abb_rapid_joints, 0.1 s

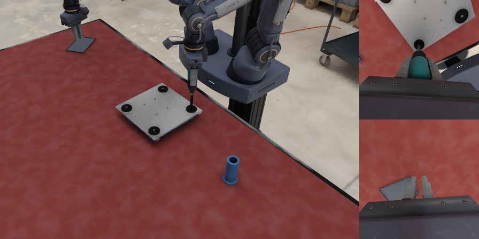R joints 0 42 -44 66 12 70 34, 526 -463 123, 0 0 -100, 94 33 0, 12. L joints -21 12 -6 110 -20 65 -11, 385 171 183, 0 0 -100, -58 -81 0, 35. Torso joints 429. Base. Camera 1029 912 872, -46 -58 -67, -79 62 0
T_ROB_R: MoveAbsJ [0.4,42.2,-44.4,65.5,12.1,69.7,34.0], vmax, fine, tool0;
T_ROB_R: g_MoveTo 11.8;
T_ROB_L: MoveAbsJ [-21.3,12.0,-6.3,110.0,-20.0,64.6,-10.9], vmax, fine, tool0;
T_ROB_L: g_MoveTo 34.8;
Set_torso [428.9];
Set_base [0.0,0.0,0.0];

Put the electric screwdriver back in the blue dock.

T_ROB_R: MoveAbsJ [0.4,42.1,-44.4,65.6,12.1,69.7,34.0], vmax, fine, tool0;
T_ROB_L: MoveAbsJ [-21.2,10.0,-6.2,107.5,-19.9,68.9,-12.5], vmax, fine, tool0;
T_ROB_L: g_MoveTo 1.1;
Set_base [0.0,-0.1,0.0];
